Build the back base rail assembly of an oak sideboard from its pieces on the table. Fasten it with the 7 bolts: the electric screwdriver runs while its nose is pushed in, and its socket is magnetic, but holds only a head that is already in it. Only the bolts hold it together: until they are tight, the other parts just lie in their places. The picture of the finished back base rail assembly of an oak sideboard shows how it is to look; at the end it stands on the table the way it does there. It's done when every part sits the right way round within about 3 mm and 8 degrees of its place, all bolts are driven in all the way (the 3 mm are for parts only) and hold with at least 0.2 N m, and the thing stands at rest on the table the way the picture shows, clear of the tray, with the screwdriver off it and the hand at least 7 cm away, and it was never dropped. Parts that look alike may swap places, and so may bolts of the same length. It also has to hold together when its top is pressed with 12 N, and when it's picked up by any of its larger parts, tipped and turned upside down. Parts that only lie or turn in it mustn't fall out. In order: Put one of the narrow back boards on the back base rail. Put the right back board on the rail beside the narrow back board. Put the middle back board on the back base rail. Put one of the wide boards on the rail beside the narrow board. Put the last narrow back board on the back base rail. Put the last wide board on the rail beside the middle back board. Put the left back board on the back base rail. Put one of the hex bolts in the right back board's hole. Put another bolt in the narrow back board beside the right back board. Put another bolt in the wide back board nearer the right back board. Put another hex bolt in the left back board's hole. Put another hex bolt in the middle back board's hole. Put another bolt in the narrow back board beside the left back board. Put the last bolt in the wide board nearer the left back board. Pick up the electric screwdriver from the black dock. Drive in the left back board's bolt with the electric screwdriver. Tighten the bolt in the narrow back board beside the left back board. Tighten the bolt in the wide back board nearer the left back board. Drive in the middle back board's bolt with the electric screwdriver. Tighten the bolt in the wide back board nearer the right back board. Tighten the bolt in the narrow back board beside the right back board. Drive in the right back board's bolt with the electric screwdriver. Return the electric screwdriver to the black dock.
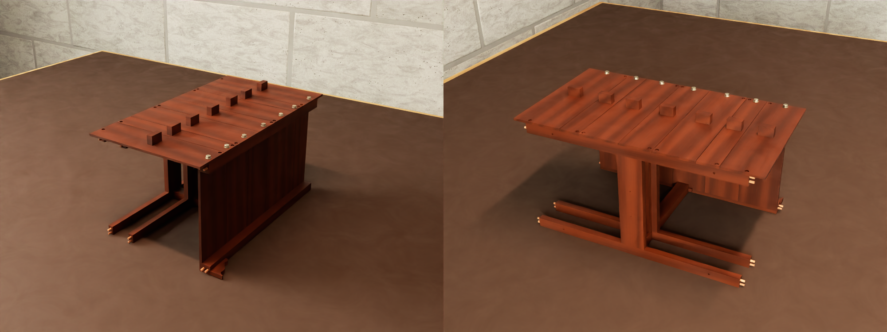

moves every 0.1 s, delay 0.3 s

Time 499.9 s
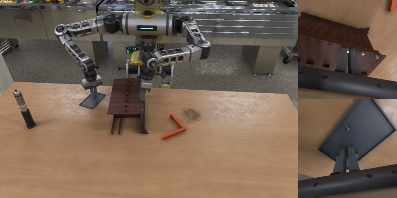C538 R415721543500600500415500447007e371637592 L491681484480598499506500400006e566631519

hold
hold
L500501500
L500502500
L500503500e500497500
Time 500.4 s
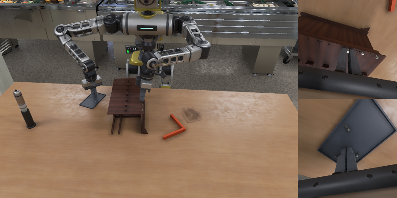C538 R416721543500600500415500447002e371638592 L491681484480598499506500400006e566631519

hold
hold
hold
hold
hold
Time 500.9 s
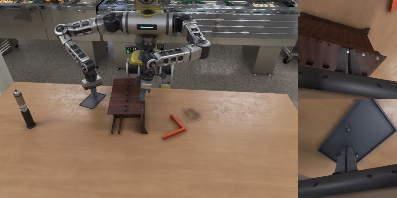C538 R416721543500600500415500447002e371637592 L491682484480598499506500400006e566631519

hold
hold
hold
hold
hold
